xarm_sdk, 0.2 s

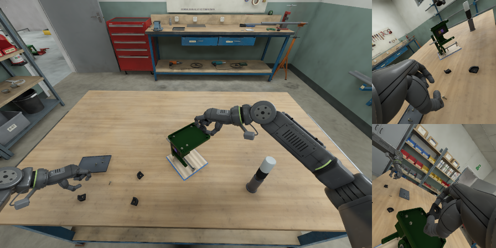R 498 -54 291, 5 49 -87, 30 82 48, 13, tips 14 22 91, 15 58 91, 5 38 54, -8 36 48, -18 34 44. L 379 388 120, 1 -35 -94, -69 68 -26, 10, tips 14 -24 91, 15 -55 91, 6 -36 62, -8 -34 56, -17 -32 50. Base. Camera 135 1 669, 72 0 -69, 0 -100 0
right.set_servo_cartesian([497.5, -54.1, 291.0, 151.2, -6.1, 163.0])
right.set_gripper_position(141)
right.move_thumb(14.0, 21.8, 90.5)
right.move_index(14.7, 57.7, 91.2)
right.move_middle(5.1, 37.8, 53.8)
right.move_ring(-8.2, 35.7, 47.9)
right.move_little(-18.2, 34.4, 44.1)
left.set_servo_cartesian([379.1, 387.9, 120.3, -164.6, -13.3, -138.4])
left.set_gripper_position(101)
left.move_thumb(14.2, -23.6, 90.7)
left.move_index(14.5, -55.2, 91.2)
left.move_middle(5.6, -36.3, 62.0)
left.move_ring(-8.0, -34.2, 55.5)
left.move_little(-17.4, -32.4, 50.2)
base.move(0.0, 0.0, 0.0)

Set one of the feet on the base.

right.set_servo_cartesian([509.0, -65.0, 275.8, 159.2, -6.2, 153.2])
right.set_gripper_position(0)
right.move_thumb(14.6, 24.9, 89.4)
right.move_index(15.2, 54.0, 90.0)
right.move_middle(5.1, 37.8, 53.7)
right.move_ring(-8.2, 35.8, 47.7)
right.move_little(-18.0, 34.4, 44.1)
left.set_servo_cartesian([376.4, 423.2, 82.9, -171.0, -6.8, -145.7])
left.set_gripper_position(96)
left.move_thumb(14.3, -24.2, 90.9)
left.move_index(15.2, -55.3, 91.3)
left.move_middle(5.6, -36.6, 61.6)
left.move_little(-17.2, -32.4, 50.4)
